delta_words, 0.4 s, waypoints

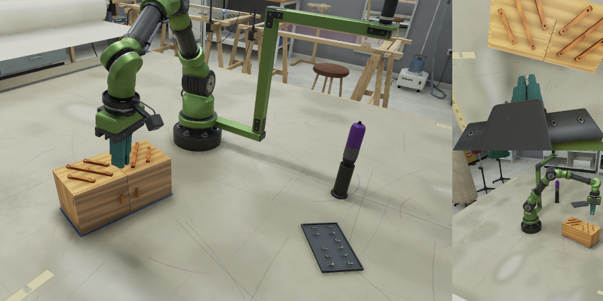R -201 402 621, -11 99 5, 38 0 92, 6. Camera 1348, 3 51 86, 100 -6 0

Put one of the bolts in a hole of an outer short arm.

R left 58 down 10 away 3 tipaway 4 cw 4 tipleft 8 close 6
